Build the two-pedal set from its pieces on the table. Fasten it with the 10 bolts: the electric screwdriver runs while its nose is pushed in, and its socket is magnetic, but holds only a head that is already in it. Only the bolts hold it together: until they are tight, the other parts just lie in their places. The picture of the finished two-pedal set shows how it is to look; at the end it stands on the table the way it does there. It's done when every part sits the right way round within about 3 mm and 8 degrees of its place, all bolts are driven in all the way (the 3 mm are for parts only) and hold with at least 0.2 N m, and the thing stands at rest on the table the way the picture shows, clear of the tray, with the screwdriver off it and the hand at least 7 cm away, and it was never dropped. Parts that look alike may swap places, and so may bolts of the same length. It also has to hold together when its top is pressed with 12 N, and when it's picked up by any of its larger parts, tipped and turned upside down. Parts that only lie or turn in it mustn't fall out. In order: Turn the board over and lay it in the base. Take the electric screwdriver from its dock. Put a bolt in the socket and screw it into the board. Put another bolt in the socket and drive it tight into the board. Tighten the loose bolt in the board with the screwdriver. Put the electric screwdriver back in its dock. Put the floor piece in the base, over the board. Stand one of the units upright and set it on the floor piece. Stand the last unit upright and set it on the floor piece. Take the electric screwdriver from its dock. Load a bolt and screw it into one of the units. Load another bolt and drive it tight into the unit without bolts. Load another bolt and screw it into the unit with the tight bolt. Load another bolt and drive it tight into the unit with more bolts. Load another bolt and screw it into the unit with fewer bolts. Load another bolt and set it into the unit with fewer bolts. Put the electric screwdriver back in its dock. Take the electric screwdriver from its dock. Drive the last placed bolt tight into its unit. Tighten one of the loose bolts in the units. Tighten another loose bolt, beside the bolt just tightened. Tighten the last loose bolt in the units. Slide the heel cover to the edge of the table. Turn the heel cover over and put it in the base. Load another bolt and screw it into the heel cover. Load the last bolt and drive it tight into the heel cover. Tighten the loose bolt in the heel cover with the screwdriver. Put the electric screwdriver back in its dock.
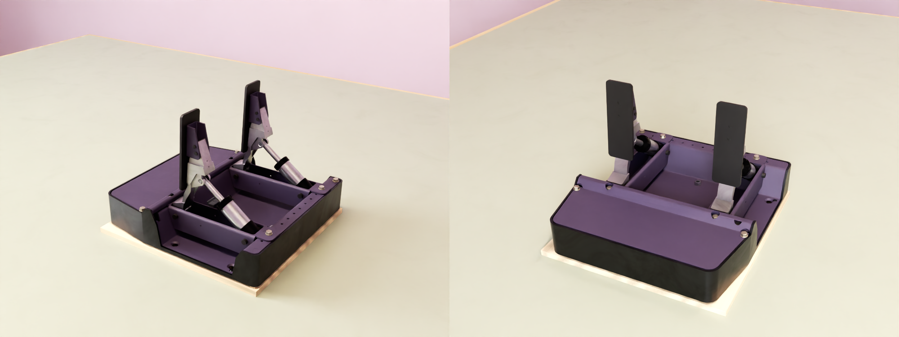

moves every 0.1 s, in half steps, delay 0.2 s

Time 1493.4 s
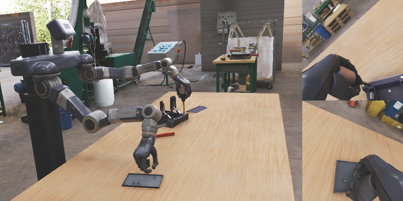C514 R494639515521598496441509420002t518534606i518560608m506544574r490540566l479539559e429601573 L545605698499600501408499540027t515475624i524434626m506434626r490457556l478458551e455569745

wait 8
L497498501
L499498502
L500500500
hold
L498498499
L500500500
hold
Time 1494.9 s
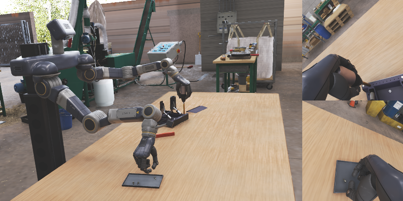C514 R494639515521598496441509420002t518534606i518560608m506544574r490540566l479539559e429601573 L546606698499600501408499540027t514476624i524434626m507434626r490457556l478458551e455570744

L498500499
L496500499
hold
hold
hold
hold
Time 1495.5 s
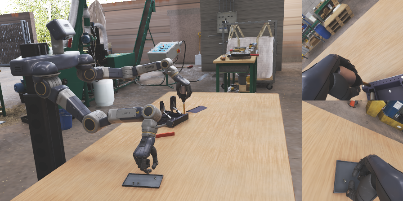C514 R494639515521598496441509420002t518534606i518560608m506544574r490540566l479539559e429600573 L546606698499600501408499540027t514476624i524434626m507434626r490457556l478458551e455570744

hold
hold
hold
hold
hold
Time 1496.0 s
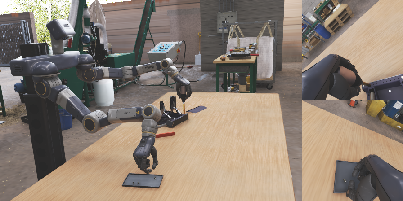C514 R494639515521598496441509420002t518534606i518560608m506544574r490540566l479539559e429600573 L546606698499600501408499540027t514476624i524434626m507434626r490457556l478458551e455570744

hold
hold
hold
hold
hold
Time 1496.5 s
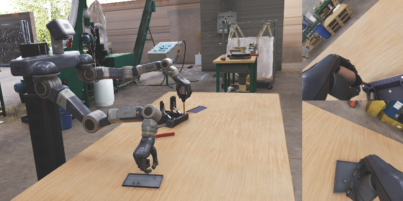C514 R494639515521598496441509420002t518534606i518560608m506544574r490540566l479539559e429600573 L546606698499600501408499540027t514476624i524434626m507434626r490457556l478458551e455570744

hold
hold
hold
hold
hold
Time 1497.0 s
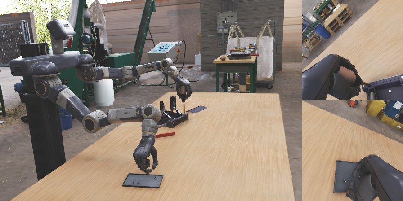C514 R494639515521598496441509420002t518534606i518560608m506544574r490540566l479539559e429600573 L546606698499600501408499540027t514476624i524434626m507434626r490457556l478458551e455570744

L501498498
hold
hold
L499498497
L501498498
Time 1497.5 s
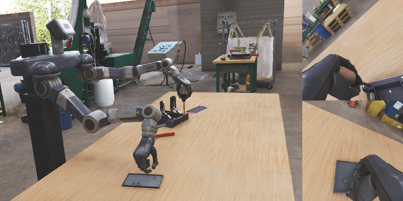C514 R494639515521598496441509420002t518534606i518560608m506544574r490540566l479539559e429600573 L546606697499600501408498540027t514476624i524434626m507434625r490457556l478458551e456570744

hold
L501498498t502479494
hold
hold
hold
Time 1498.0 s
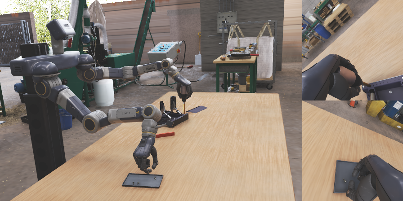C514 R494639515521598496441509420002t518534606i518560608m506544574r490540566l479539559e429601573 L547606697498600501408498540027t514476624i524434626m507434625r490457556l478458551e456570743

L496498501
L493498502
hold
Lm499509496
hold
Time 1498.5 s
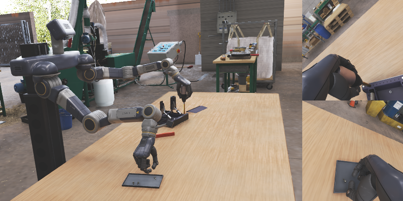C514 R494639515521598496441509420002t518534606i518560608m506544574r490540566l479539559e429601573 L546606697499600501408498540027t514476624i524434626m507434626r490457556l478458551e456570744

hold
hold
hold
hold
hold
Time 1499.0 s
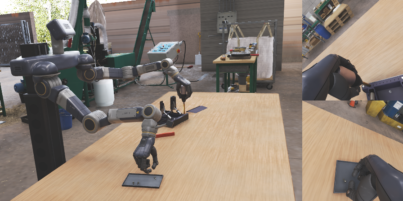C514 R494639515521598496441509420002t518534606i518560608m506544574r490540566l479539559e429601573 L546606697499600501408499540027t514476624i524434626m506434625r490457556l478458551e456570744

hold
hold
hold
hold
hold
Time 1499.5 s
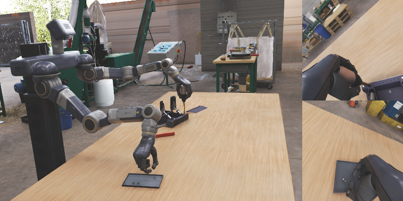C514 R494639515521598496441509420002t518534606i518560608m506544574r490540566l479539559e429601573 L546606697499600501408499540027t514476624i524434626m506434625r490457556l478458551e456570744

hold
hold
Li499510497
hold
hold
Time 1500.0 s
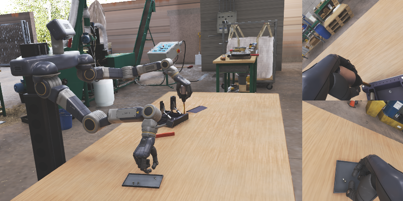C514 R494639515521598496441509420002t518534606i518560608m506544574r490540566l479539559e429601573 L546606697499600501408499540027t514476624i524434626m506434625r490457556l478458551e456570744

hold
hold
hold
Lm500508497
hold
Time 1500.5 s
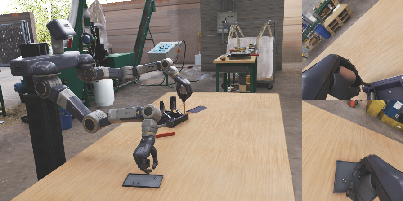C514 R494639515521598496441509420002t518534606i518560608m506544574r490540566l479539559e429601573 L546606697499600501408499540026t514476624i524434625m506434625r490457556l478458551e456570744

hold
hold
hold
hold
hold
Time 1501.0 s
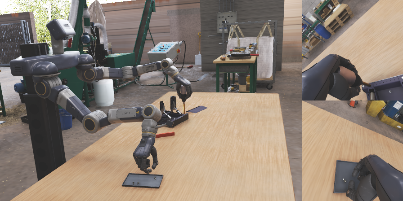C514 R494639515521598496441509420002t518534606i518560608m506544574r490540566l479539559e429601573 L546606697499600501408499540026t514476624i524434625m506434625r490457556l478458551e456570744

hold
hold
hold
hold
Li498510497
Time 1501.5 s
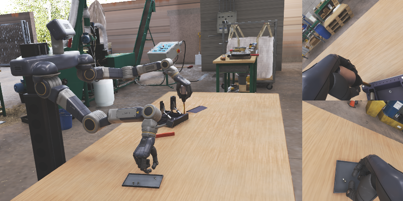C514 R494639515521598496441509420002t518534606i518560608m506544574r490540566l479539559e429601573 L546606697499600501408499540026t514476624i524434625m506434625r490457556l478458551e456570744

Lt503480495
hold
hold
hold
hold
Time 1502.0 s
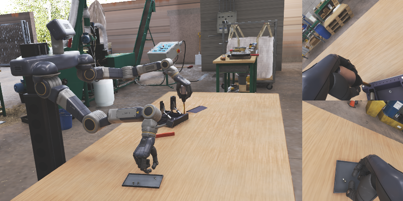C514 R494639515521598496441509420002t518534606i518560608m506544574r490540566l479539559e429601573 L546606697499600501408499540027t515476624i524434625m506434625r490457556l478458551e456570744

hold
Lt502480494
hold
hold
hold
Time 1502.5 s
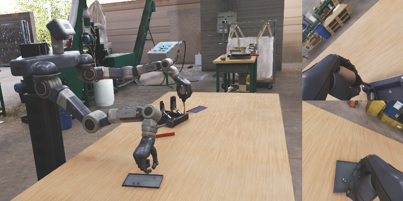C514 R494639515521598496441509420002t518534606i518560608m506544574r490540566l479539559e429601573 L546606697499600501408499540027t515476624i524434625m506434625r490457556l478458551e456570744

hold
hold
hold
hold
hold
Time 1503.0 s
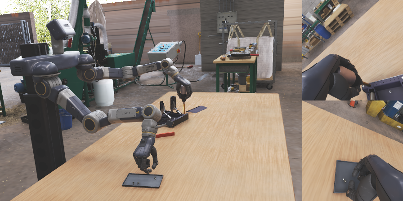C514 R494639515521598496441509420002t518534606i518560608m506544574r490540566l479539559e429601573 L546606697499600501408499540026t515476624i524434625m506434625r490457556l478458551e456570744

hold
Lt501480495
hold
hold
hold
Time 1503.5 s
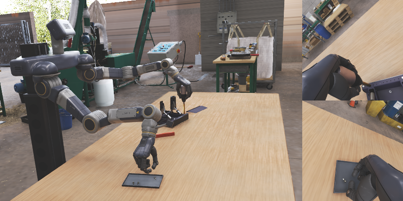C514 R494639515521598496441509420002t518534606i518560608m506544574r490540566l479539559e429601573 L546606697499600501408499540027t515476624i524434625m506434625r490457556l478458551e456570744

hold
hold
hold
hold
hold
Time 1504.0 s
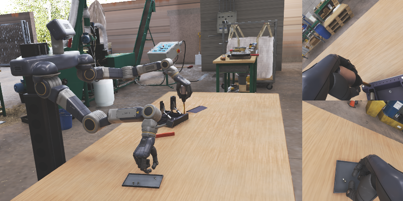C514 R494639515521598496441509420002t518534606i518560608m506544574r490540566l479539559e429601573 L546606697499600501408499540027t514476624i524434625m506434625r490457556l478458551e456570744

hold
hold
hold
hold
hold
